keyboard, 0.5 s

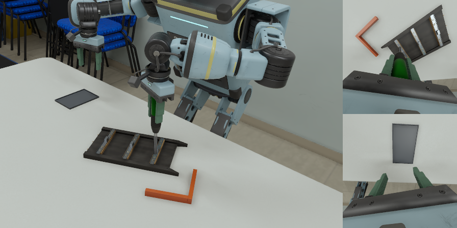R -280 561 1318, 1 100 0, -92 0 39, 70. L -5 528 899, 1 100 0, -52 0 85, 31. Base. Camera 1461, 4 50 87, 100 -8 0

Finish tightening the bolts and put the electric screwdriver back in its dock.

L> f7 x31
